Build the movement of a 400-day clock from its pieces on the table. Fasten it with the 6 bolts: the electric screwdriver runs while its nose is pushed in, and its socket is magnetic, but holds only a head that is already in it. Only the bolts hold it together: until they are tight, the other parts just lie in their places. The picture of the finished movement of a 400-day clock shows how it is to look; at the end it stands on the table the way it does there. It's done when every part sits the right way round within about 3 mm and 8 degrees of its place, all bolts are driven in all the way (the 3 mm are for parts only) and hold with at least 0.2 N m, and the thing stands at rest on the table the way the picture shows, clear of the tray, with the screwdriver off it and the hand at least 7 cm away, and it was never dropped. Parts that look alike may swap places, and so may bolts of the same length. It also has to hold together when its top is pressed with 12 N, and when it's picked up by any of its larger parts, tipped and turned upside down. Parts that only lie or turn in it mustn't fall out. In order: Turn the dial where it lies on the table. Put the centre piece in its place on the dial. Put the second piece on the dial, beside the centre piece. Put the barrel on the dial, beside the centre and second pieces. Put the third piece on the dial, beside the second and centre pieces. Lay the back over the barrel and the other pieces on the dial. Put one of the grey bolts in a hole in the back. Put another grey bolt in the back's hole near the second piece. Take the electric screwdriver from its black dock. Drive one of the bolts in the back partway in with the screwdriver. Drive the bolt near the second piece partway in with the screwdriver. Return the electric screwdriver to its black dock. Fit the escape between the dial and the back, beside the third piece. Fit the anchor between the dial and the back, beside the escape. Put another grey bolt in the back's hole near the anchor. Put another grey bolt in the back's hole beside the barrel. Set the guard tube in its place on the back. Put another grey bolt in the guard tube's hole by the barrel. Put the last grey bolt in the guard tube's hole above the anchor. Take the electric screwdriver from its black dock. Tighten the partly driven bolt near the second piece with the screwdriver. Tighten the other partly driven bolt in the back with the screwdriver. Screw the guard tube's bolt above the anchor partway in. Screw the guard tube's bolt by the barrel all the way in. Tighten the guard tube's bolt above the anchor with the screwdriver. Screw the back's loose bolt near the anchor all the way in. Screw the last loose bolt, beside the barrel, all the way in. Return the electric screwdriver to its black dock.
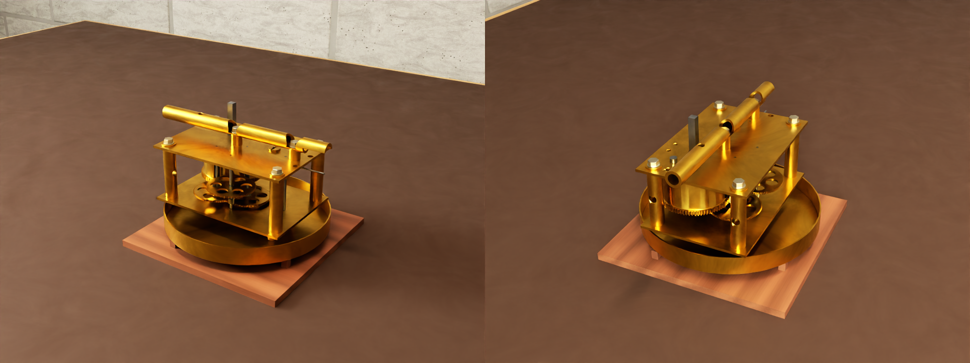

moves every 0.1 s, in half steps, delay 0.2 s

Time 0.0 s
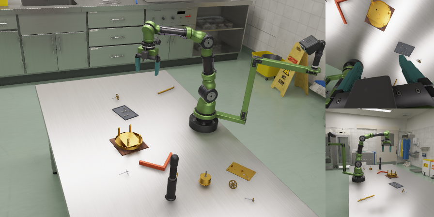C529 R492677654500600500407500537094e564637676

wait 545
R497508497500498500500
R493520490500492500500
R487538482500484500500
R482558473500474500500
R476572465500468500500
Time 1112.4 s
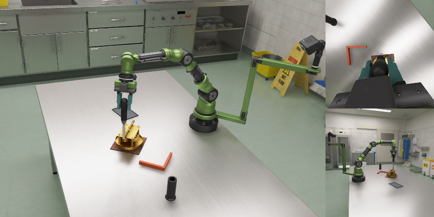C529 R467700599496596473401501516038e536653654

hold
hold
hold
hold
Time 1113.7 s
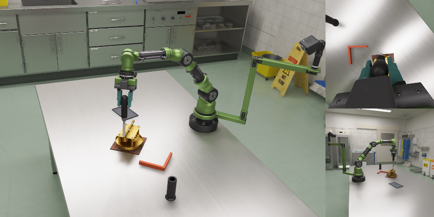C529 R468697599496596473401501516038e536653654

R511496554
R511496557
R513498558
R513500558
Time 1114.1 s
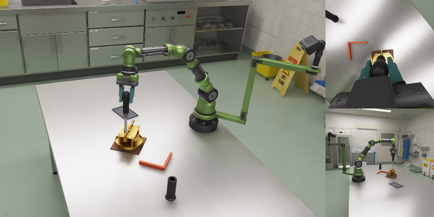C529 R469695608496596472401500516038e540649659

R510506544
R506512523
R503510508500500500500
hold
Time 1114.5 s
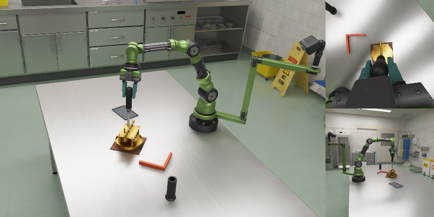C529 R472696619496596472401500516038e545644665

hold
hold
hold
hold
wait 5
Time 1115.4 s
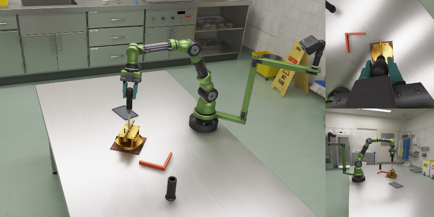C529 R472697620496596472401500516038e546644666

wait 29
R497498494
R496498484
R494500475
R492500466
R490500459
R490500459
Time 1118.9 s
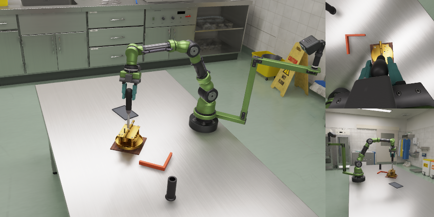C529 R471697617496596472401500516038e545645664

R490502459
R490502456
R492502458
R492502460
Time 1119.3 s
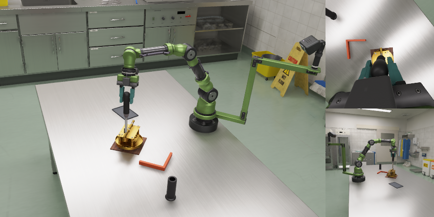C529 R469698608496596472401500516038e540649660

R493506467
R494510477
R497510489
R499510499
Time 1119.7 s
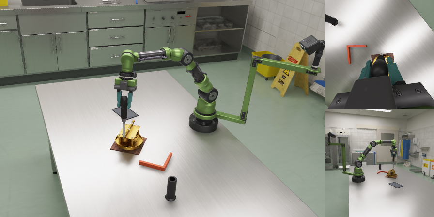C529 R467699600496596472401500515038e536653655

R499506501
R499502501
hold
hold
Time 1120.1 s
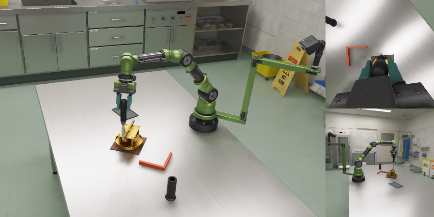C529 R467701598496596472401500516038e535654654

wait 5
R500496503
R503496506
R504496507
R503498503
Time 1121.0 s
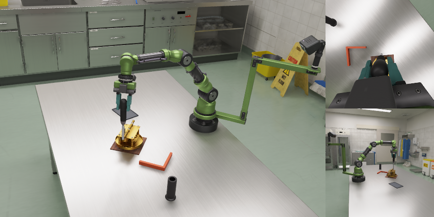C529 R467701599496596472401500515038e535654654

hold
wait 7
R500498503
R500496503
hold
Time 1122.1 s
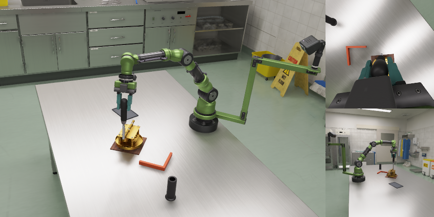C529 R467701599496596472401500516038e536653655

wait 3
R500498500
hold
hold
R501498499
hold
R500498497
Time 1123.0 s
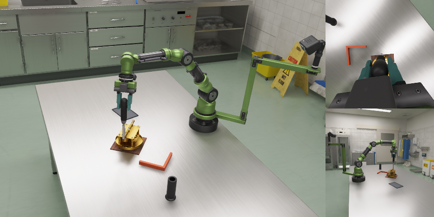C529 R467701600496596472401500516038e536653655

R500498497
hold
hold
R500498500
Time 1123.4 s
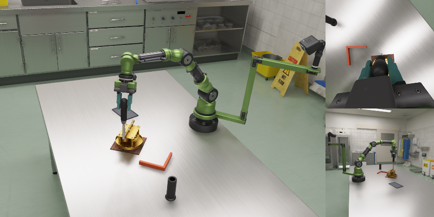C529 R467701599496596472401500516038e536653654

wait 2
R500498500
hold
R500496500
R500492500
R499486499
R499486499
R500488500
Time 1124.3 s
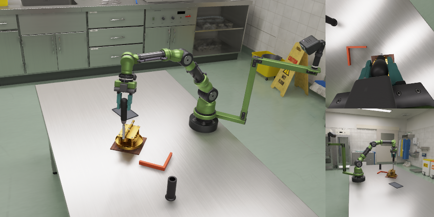C529 R467700599496596472401500515038e536653654

hold
hold
hold
hold
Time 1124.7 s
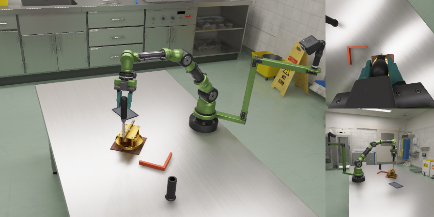C529 R467698599496596472401500515038e536654654

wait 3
R500492500
R500486503
R501486510
R503488520
R510490535
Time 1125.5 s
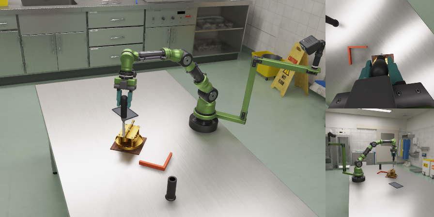C529 R467697599496596472401500516038e535654654

R513496550
R511498557
R510500558
R510498558
